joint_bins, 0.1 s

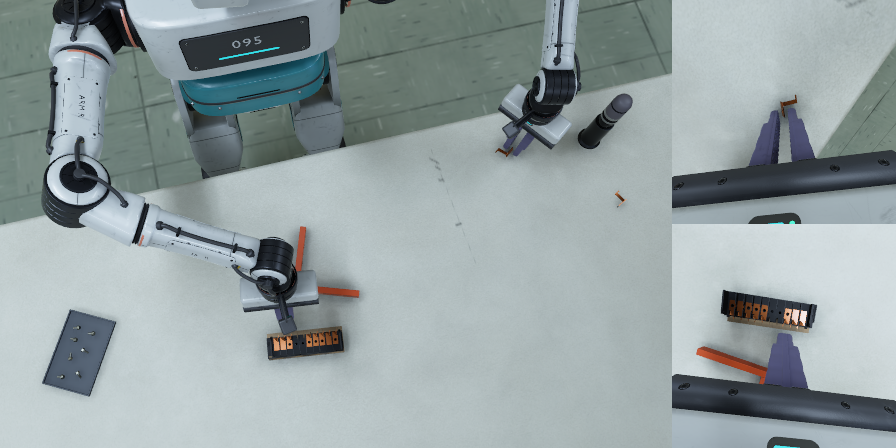R joints 101 10 -117 81 93 -64 -103, 544 -39 56, 21 -2 -98, -11 -99 0, 0. L joints 33 105 -62 115 91 -60 -41, 283 505 17, 0 0 -100, -81 -58 0, 14. Torso joints 303. Base. Camera 727 7 1278, -27 7 -96, 22 97 1

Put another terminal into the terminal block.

128 128 128 128 128 128 128 0 128 128 128 128 128 128 128 28 128 128 128 128
